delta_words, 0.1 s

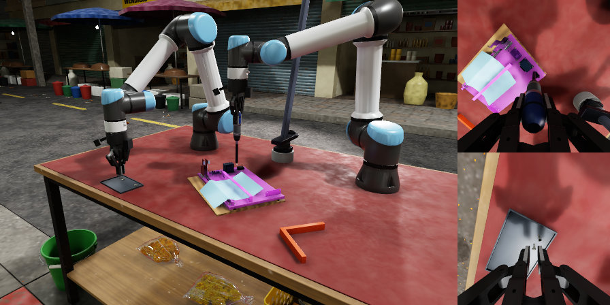R -414 430 1124, 0 100 0, 25 0 97, 13. L 33 249 1192, -1 100 -1, 30 1 95, 29. Camera 482, 0 31 95, 100 0 0

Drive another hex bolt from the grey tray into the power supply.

R right 0 L up 1 close 29
